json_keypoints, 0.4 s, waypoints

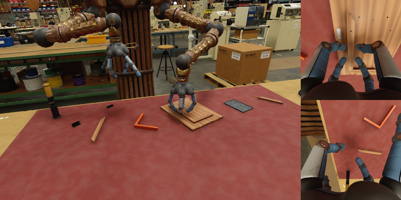R 545 -123 258, 0 0 -100, 69 -73 0, 56, tips 0 -38 178, 146 0 157, 0 38 179, -146 0 158. L 689 210 49, -1 -1 -100, -91 41 0, 52, tips 0 35 179, 35 0 179, 0 -36 179, -35 0 179. Base. Camera 1596 -105 589, -89 13 -44, 17 98 -5
{"right": {"points": [545.8, -122.2, 378.2, 519.0, -94.8, 258.2, 571.7, -150.2, 258.2], "thumb": [0.0, -38.2, 178.4], "index": [146.2, -0.1, 157.1], "middle": [-0.1, 37.8, 179.0], "ring": [-145.8, -0.1, 157.6]}, "left": {"points": [689.6, 211.2, 168.9, 656.2, 225.0, 49.0, 721.4, 195.5, 48.8], "thumb": [0.0, 35.3, 178.6], "index": [35.3, 0.3, 179.0], "middle": [0.2, -35.9, 178.7], "ring": [-35.2, 0.5, 178.8]}, "base": [0.0, 0.0, 0.000]}

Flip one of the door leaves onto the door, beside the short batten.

{"right": {"points": [510.7, -158.1, 313.4, 485.5, -128.8, 193.4, 534.8, -188.4, 193.4], "thumb": [0.0, -38.5, 178.4], "middle": [-0.2, 38.4, 178.8], "ring": [-146.1, -0.1, 157.3]}, "left": {"points": [684.4, 232.2, 217.3, 650.6, 246.1, 97.4, 716.2, 216.4, 97.1], "thumb": [0.0, 36.2, 178.5], "index": [35.3, 0.3, 179.1], "middle": [0.2, -35.5, 178.7], "ring": [-35.6, 0.5, 179.0]}}
